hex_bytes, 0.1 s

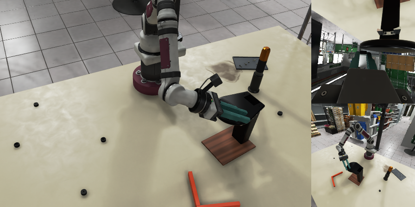R 275 655 633, 91 42 6, -7 0 100, 18. Camera 871, 2 69 72, 100 -2 0

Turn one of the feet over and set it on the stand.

810802801800800800D43
